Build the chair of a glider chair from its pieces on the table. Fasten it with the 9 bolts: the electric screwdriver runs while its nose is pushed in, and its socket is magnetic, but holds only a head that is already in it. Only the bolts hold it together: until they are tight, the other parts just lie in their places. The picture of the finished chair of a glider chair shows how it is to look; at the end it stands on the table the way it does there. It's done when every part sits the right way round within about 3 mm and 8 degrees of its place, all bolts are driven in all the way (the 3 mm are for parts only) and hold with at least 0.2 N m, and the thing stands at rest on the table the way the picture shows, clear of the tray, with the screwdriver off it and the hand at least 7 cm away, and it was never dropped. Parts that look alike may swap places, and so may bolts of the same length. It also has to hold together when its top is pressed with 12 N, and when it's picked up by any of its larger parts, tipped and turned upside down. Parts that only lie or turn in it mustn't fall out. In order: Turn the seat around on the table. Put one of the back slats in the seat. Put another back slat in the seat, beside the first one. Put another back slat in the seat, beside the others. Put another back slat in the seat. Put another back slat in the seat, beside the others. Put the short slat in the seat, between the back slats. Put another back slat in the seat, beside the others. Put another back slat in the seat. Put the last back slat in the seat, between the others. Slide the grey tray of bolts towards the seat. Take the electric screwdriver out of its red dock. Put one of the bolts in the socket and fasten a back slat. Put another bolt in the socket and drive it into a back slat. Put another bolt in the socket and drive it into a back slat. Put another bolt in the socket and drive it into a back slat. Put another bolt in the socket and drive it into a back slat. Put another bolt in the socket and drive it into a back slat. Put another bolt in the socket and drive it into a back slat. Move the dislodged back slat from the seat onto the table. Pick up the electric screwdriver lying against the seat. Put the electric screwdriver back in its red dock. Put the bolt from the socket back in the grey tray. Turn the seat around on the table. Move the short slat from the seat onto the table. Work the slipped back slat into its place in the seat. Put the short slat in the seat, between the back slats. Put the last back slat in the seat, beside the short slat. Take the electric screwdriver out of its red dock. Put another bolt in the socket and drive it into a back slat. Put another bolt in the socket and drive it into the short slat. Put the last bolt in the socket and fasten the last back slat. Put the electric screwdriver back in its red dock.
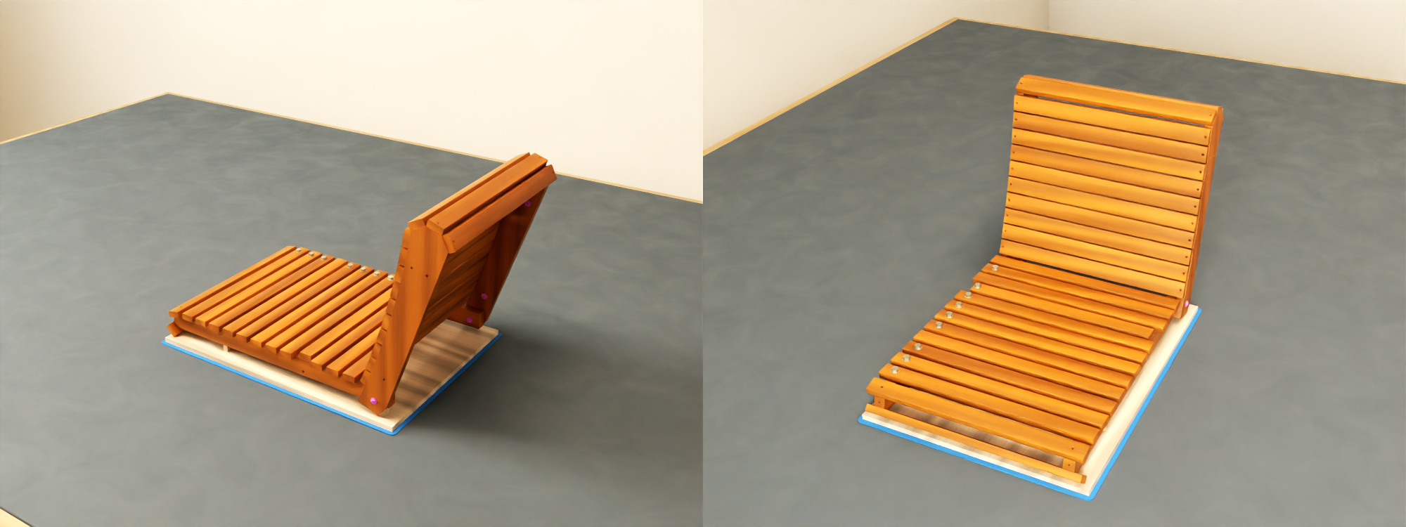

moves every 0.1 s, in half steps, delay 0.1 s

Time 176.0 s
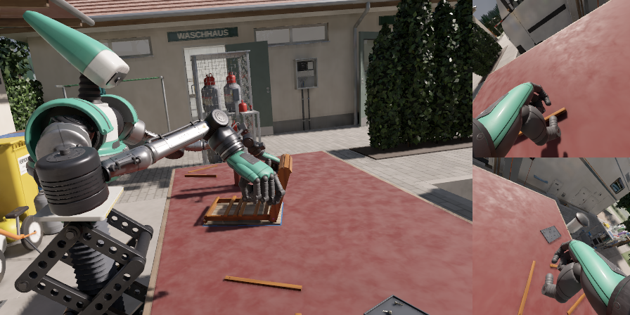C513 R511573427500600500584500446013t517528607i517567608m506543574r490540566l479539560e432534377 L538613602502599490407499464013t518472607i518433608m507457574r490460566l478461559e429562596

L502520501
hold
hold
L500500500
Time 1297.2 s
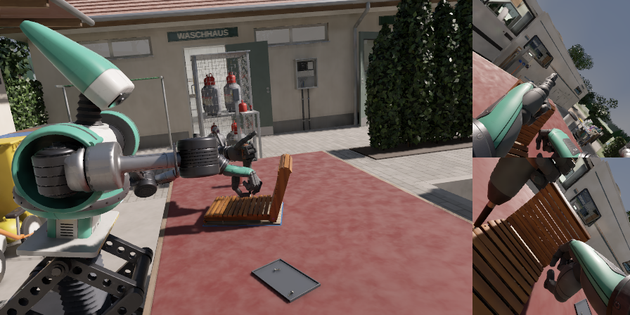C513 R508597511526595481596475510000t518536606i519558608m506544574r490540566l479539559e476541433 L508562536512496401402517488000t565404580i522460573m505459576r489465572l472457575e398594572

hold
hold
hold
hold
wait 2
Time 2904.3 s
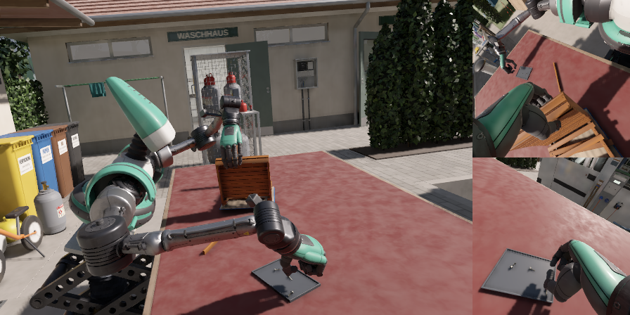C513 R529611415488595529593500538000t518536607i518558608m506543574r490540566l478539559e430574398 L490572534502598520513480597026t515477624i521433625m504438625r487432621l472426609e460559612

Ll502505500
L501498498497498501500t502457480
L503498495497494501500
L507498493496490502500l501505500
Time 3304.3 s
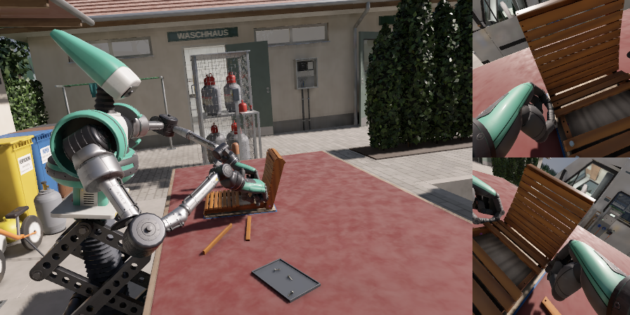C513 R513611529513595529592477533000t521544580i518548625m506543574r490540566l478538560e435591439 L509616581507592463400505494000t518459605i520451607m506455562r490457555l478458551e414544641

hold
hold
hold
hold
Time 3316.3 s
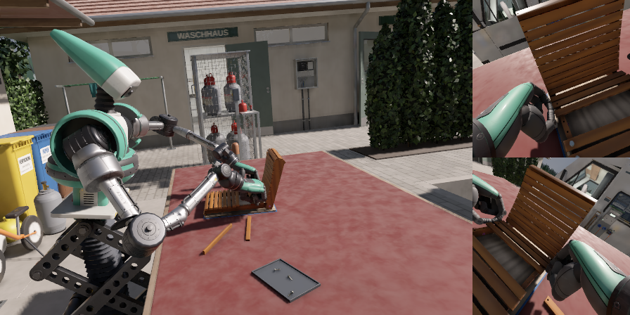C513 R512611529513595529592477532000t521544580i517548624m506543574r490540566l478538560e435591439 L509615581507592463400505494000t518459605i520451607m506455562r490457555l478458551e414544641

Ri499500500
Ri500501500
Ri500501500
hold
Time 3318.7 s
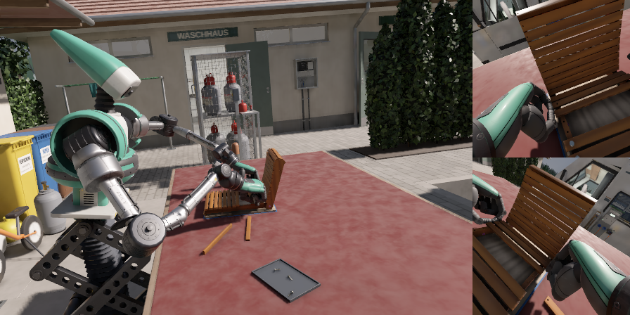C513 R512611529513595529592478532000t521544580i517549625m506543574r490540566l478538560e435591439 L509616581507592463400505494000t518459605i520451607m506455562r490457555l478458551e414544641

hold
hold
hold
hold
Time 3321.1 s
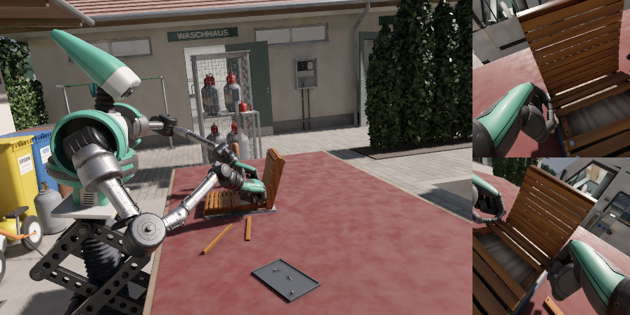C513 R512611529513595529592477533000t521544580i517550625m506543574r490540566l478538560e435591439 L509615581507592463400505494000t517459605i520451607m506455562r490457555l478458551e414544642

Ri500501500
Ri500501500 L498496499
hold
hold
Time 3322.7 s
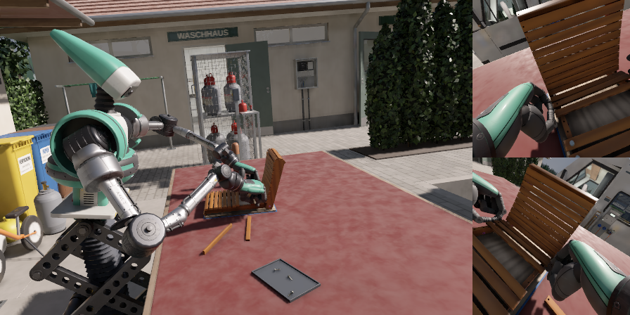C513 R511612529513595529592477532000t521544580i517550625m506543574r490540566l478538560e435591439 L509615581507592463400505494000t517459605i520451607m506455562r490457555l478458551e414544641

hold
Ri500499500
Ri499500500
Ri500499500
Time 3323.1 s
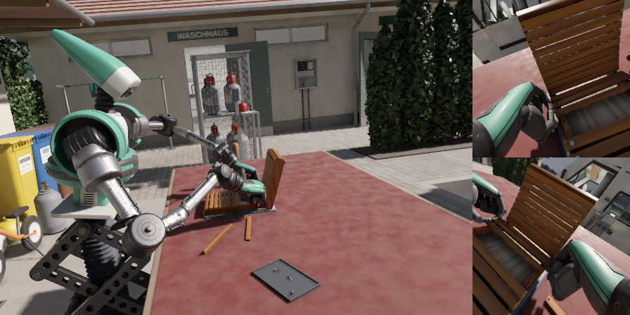C513 R511612530513595528592478532000t521544580i517550625m506543574r490540566l478538560e435591439 L509615581507592463400505494000t517459605i520451607m506455562r490457555l478458551e414544641

L499500497
Ri500499500
Ri500499500
hold
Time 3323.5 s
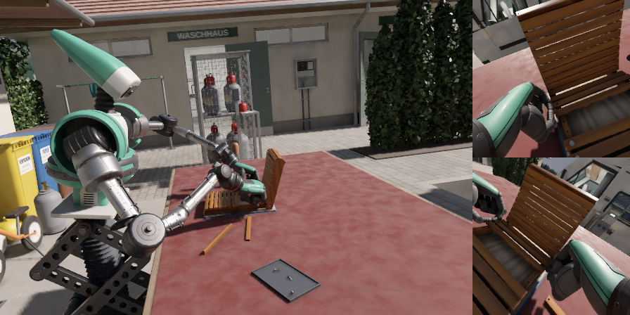C513 R511612530513595528592478532000t521544580i517549625m506543574r490540566l478538560e435591439 L509615581507592463400505493000t517459605i520451607m506455562r490457555l478458551e414544641

hold
hold
hold
hold
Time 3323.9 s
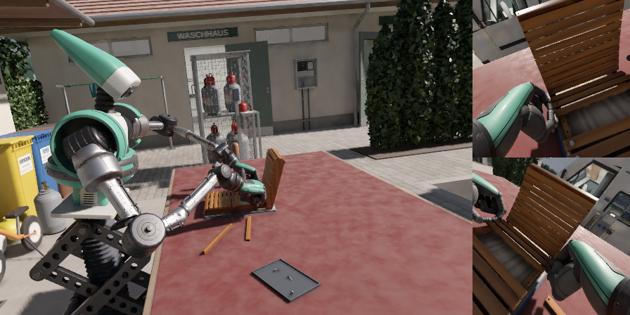C513 R511612530513595528592478532000t521544580i517547624m506543574r490540566l478538560e435591439 L509615581507592463400505493000t517459605i520451607m506455562r490457555l478458551e414544641

hold
hold
hold
hold
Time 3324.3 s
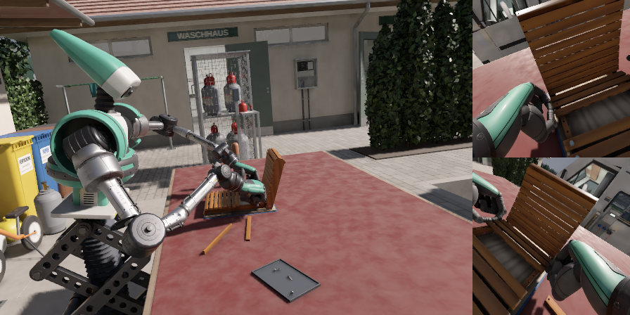C513 R511612530513595528592478532000t521544580i517547624m506543574r490540566l478538560e435591439 L509615581507592463400505493000t517459605i520451607m506455562r490457555l478458551e414544641

hold
hold
hold
hold
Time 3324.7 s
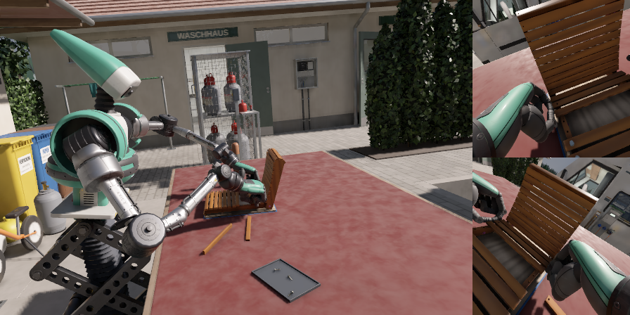C513 R511612530513595528592478532000t521544580i517547624m506543574r490540566l478538560e435591439 L509615581507592463400505493000t517459605i520451607m506455562r490457555l478458551e414544641

hold
hold
hold
hold
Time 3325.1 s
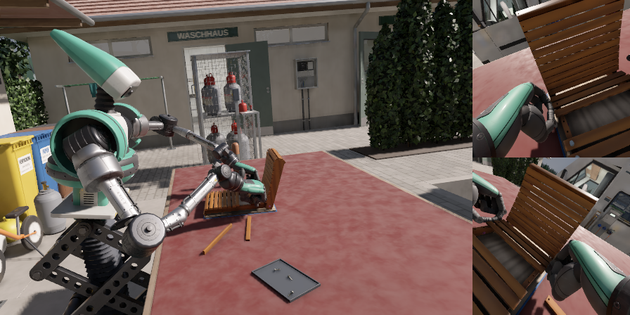C513 R511612530513595528592478532000t521544580i517547624m506543574r490540566l478538560e435591439 L509615581507592463400505493000t517459605i520451607m506455562r490457555l478458551e414544641

Ri500502500
hold
Ri499500500
Ri500502501
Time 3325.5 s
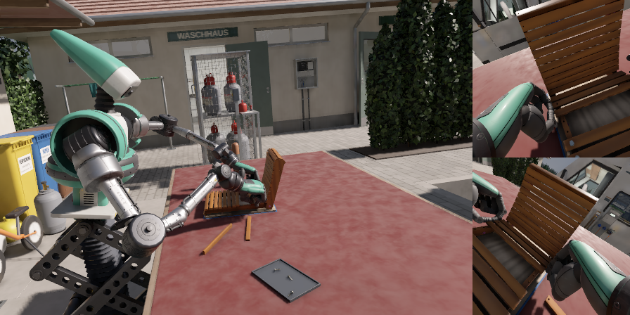C513 R511612530513595528592478532000t521544580i517548624m506543574r490540566l478538560e435591439 L509615581507592463400505493000t517459605i520451607m506455562r490457555l478458551e414544641

hold
Ri500499500
Ri499500500
Ri500499500
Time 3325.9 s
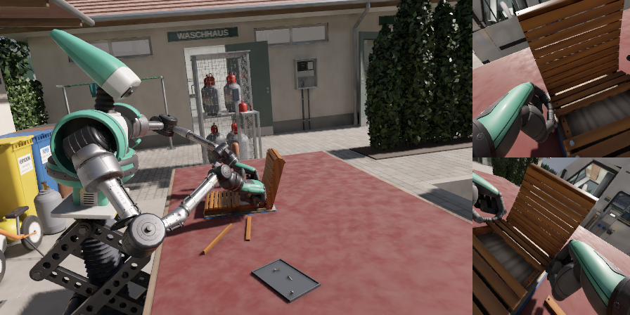C513 R511612530513595528592478532000t521544580i517547624m506543574r490540566l478538560e435591439 L509615581507592463400505493000t517459605i520451607m506455562r490457555l478458551e414544641

Ri500501500
hold
Ri500502500
hold
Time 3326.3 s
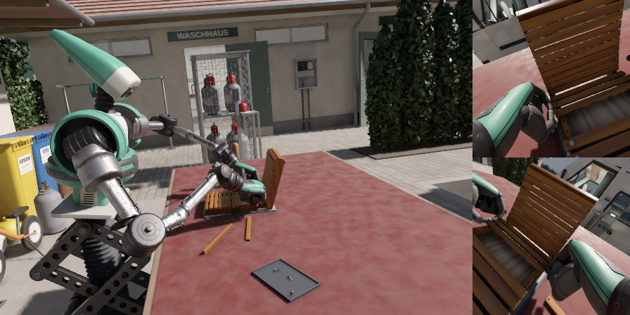C513 R511612530513595528592478532000t521544580i518546624m506543574r490540566l478538560e435591439 L509615581507592463400505494000t517459605i520451607m506455562r490457555l478458551e414544641

L500496500
hold
L501500498
Ri499504501
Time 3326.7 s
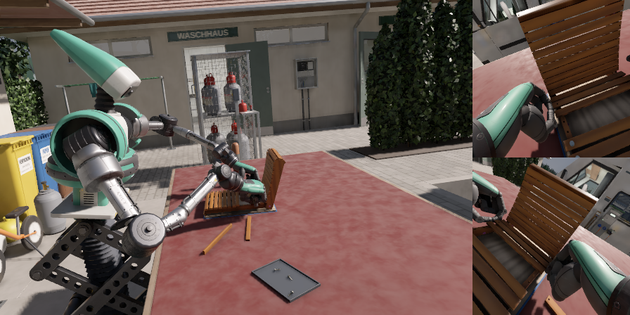C513 R511612530513595529592478533000t521544580i518546624m506543574r490540566l478538560e435591439 L509615581507592463400505494000t517459605i520451607m506455562r490457555l478458551e414544642

hold
hold
Ri499505501
hold
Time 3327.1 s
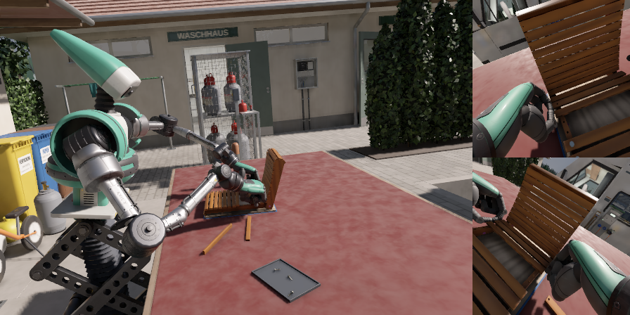C513 R511612530513595529592478532000t521544580i518546624m506543574r490540566l478538560e435591439 L510615581507592463400505494000t517459605i520451607m506455562r490457555l478458551e414544641

Ri499505501 L498500499
Ri499506501
hold
Ri499506502
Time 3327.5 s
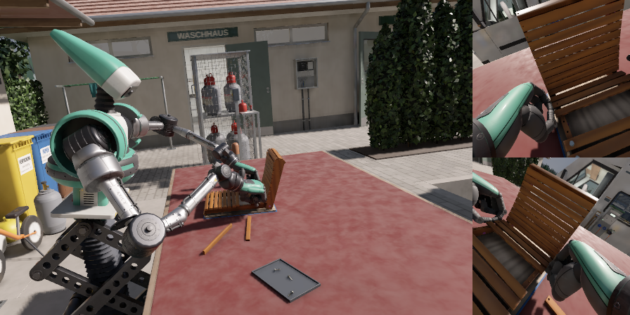C513 R511612530513595529592478532000t521544580i517547624m506543574r490540566l478538560e435591439 L509615581507592463400505494000t517459605i520451607m506455562r490457555l478458551e414544641

Ri499507502
Ri499506501
Ri499503501
hold
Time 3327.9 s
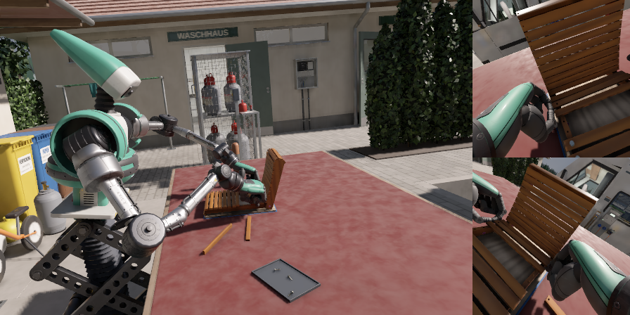C513 R511612530513595528592478532000t521544580i517550625m506543574r490540566l478538560e435591439 L509615581507592463400505493000t517459605i520451607m506455562r490457555l478458551e414544641

Ri499502501
Ri500501500
hold
Ri500498500
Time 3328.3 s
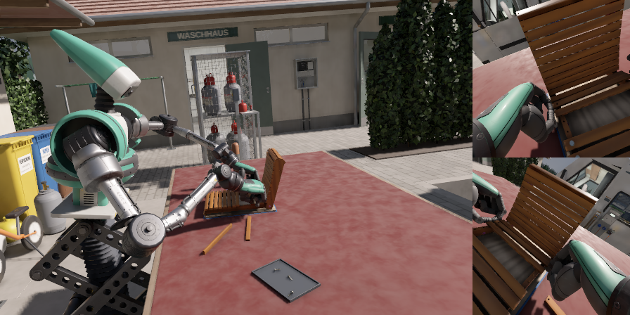C513 R511612530513595529592477532000t521544580i517550625m506543574r490540566l478538560e435591439 L509615581507592463400505493000t517459605i520451607m506455562r490457555l478458551e414544641

Ri500499500
Ri500497499
Ri500501500
Ri500501500
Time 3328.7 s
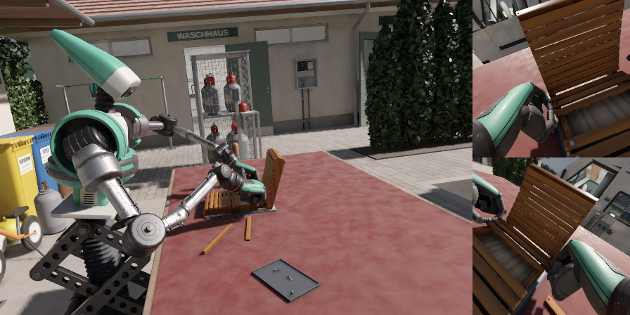C513 R511612530513595529592478532000t521544580i517547624m506543574r490540566l478538560e435591439 L509615581507592463400505493000t517459605i520451607m506455562r490457555l478458551e414544641

hold
Ri499504501
hold
Ri499505501
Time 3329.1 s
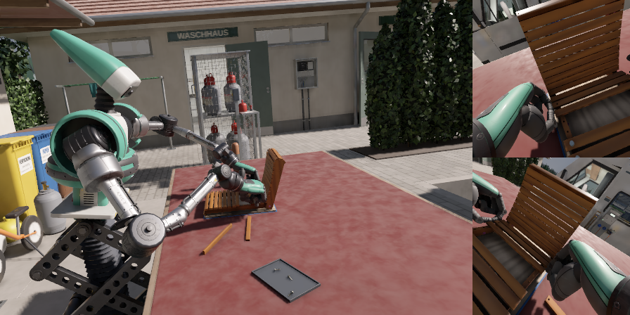C513 R511612530513595529592477532000t521544580i517548624m506543574r490540566l478538560e435591439 L509615581507592463400505494000t517459605i520451607m506455562r490457555l478458551e414544641

Ri499506501
Ri500498499
Ri501496499
Ri501494499
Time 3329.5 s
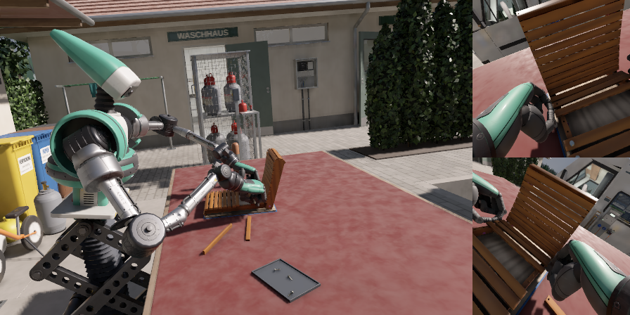C513 R511612530513595529592477532000t521544580i517550624m506543574r490540566l478538560e435591439 L509615581507592463400505493000t517459605i520451607m506455562r490457555l478458551e414544641

Ri500500501
Ri500498499
Ri501496498
hold
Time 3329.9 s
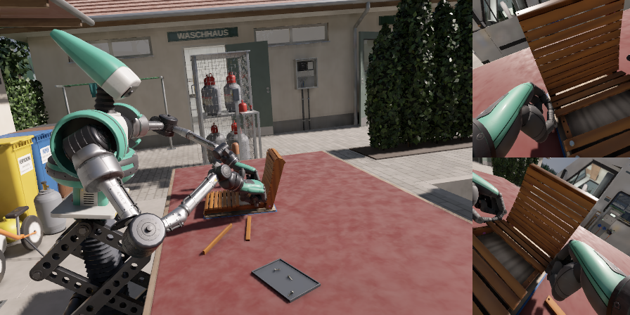C513 R511612530513595529592477532000t521544580i518545623m506543574r490540566l478538560e435591439 L509615581507592463400505494000t517459605i520451607m506455562r490457555l478458551e414544641

R500500500
R499500497i500498499 L499496502
Ri500498499
R499500494i500497499 L499496504
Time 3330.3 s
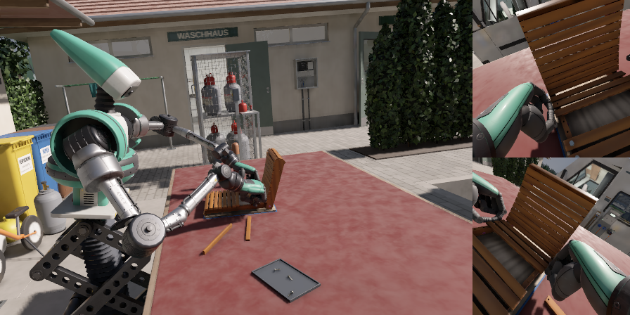C513 R511612529513595529592477533000t521544580i518542622m506543574r490540566l478538560e435591439 L509615581507592462400505494000t517459605i520451607m506455562r490457555l478458551e414544641

R500498493i499504502 L501502506
R501498491i499506503 L500502507
R500492488i499507503 L499500509
R500490488i499503501 L499494509
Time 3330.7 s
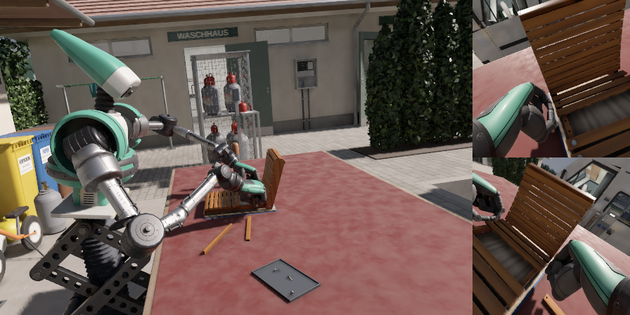C513 R512612528513595529592477533000t521544580i518546624m506543574r490540566l478538560e434591438 L509615582507592463400505494000t517459605i520451607m506455562r490457555l478458551e414544642

R501490491i500501500
hold
hold
hold
hold
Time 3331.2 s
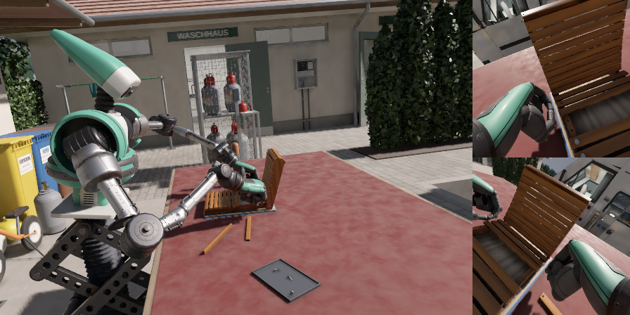C513 R512610527513595529592477533000t521544580i518546624m506543574r490540566l478538560e434590437 L509615583507592463400505494000t517459605i520451607m506455562r490457555l478458551e413543642

Ri500502501
hold
hold
Ri499501500
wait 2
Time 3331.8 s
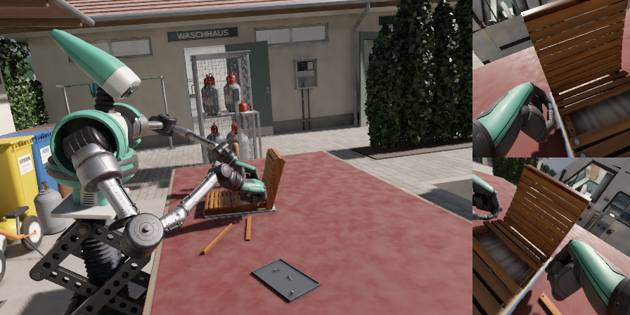C513 R512610527513595529592477533000t521544580i518547624m506543574r490540566l478538560e434590437 L509615583507592463400505494000t517459605i520451607m506455562r490457555l478458551e413543642

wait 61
R499500502 L499502497
R501500503 L499504494
R501500506 L498504492
R503498507 L500502493
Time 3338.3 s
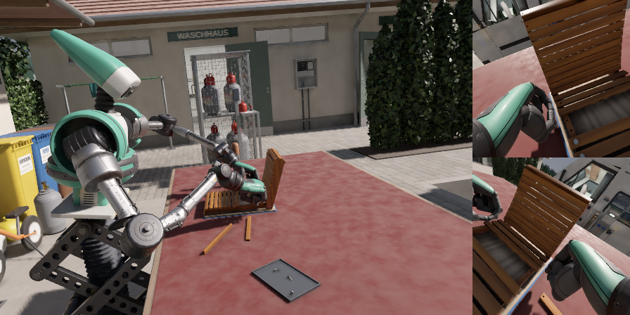C513 R512610527513595529592478533000t521544580i518546624m506543574r490540566l478538560e434590437 L509615582507592463400505494000t517459605i520451607m506455562r490457555l478458551e413543642

R501498506 L500500493
R500498507
hold
R498500506
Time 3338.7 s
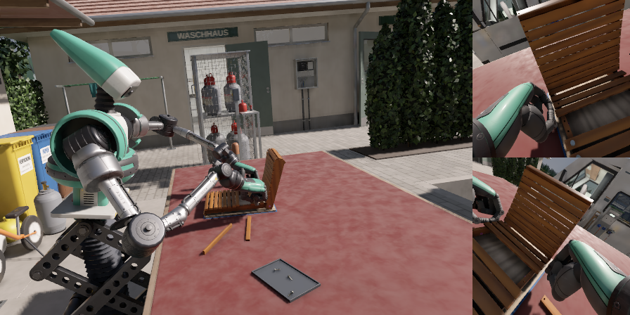C513 R512610528513595529592477533000t521544580i518546624m506543574r490540566l478538560e435590438 L509615581507592463400505494000t517459605i520451607m506455562r490457555l478458551e414544642

R499500504
hold
R501500503
R501500503
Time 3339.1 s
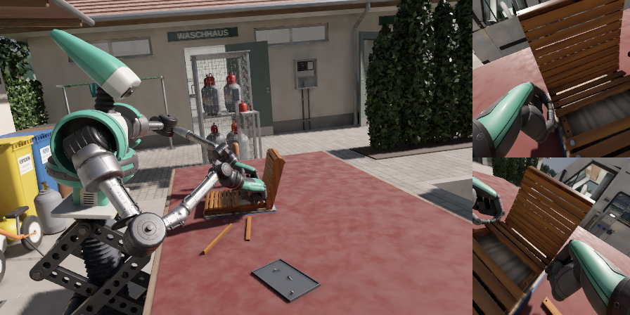C513 R512610529513595529592477533000t521544580i518546624m506543574r490540566l478538560e435590439 L509615581507592463400505494000t517459605i520451607m506455562r490457555l478458551e414544642

hold
hold
hold
hold
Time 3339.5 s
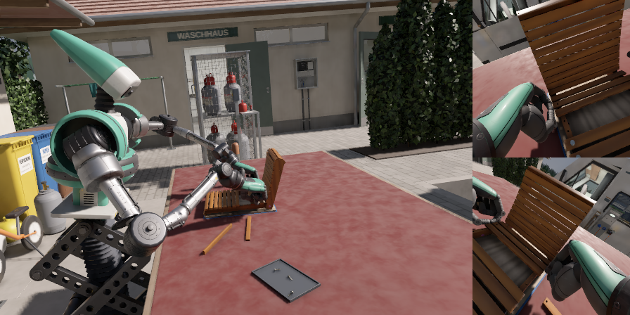C513 R512610529513595529592478533000t521544580i518546624m506543574r490540566l478538560e435590440 L509615581507592463400505494000t517459605i520451607m506455562r490457555l478458551e414544642

Ri500503501
hold
hold
Ri499504501
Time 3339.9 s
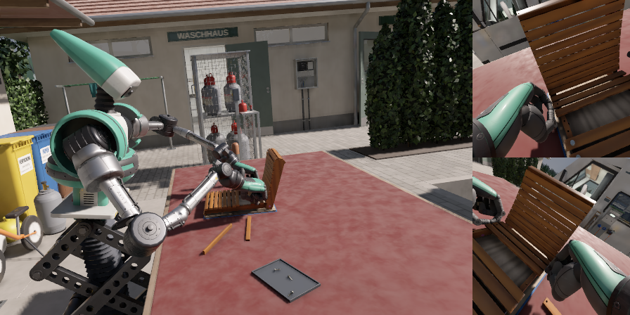C513 R512610529513595529592477533000t521544580i518546624m506543574r490540566l478538560e435590440 L509615581507592463400505494000t517459605i520451607m506455562r490457555l478458551e414544642

hold
hold
Ri499505501
hold
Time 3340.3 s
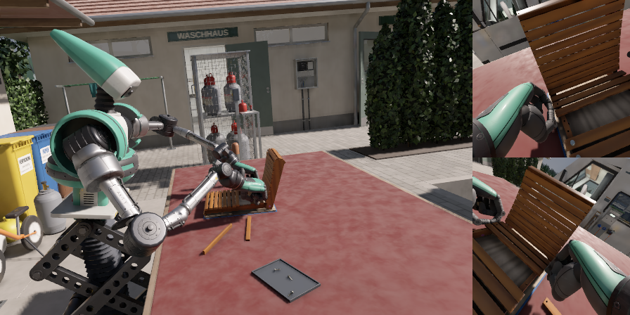C513 R512610529513595529592477533000t521544580i517547624m506543574r490540566l478538560e435590440 L509615581507592463400505494000t517459605i520451607m506455562r490457555l478458551e414544642

hold
Ri499506502
hold
hold
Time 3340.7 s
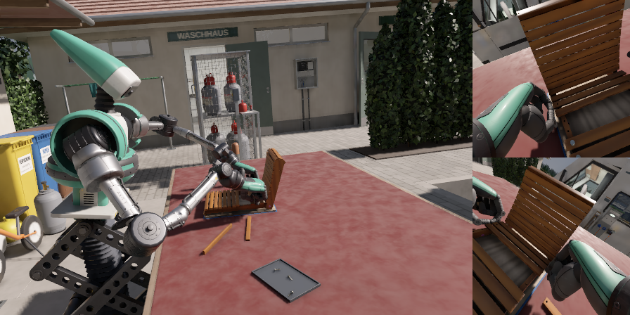C513 R512610529513595529592477533000t521544580i517548625m506543574r490540566l478538560e435590440 L509615581507592463400505494000t517459605i520451607m506455562r490457555l478458551e414544642

Ri500502500
hold
Ri500501500
Ri499500500
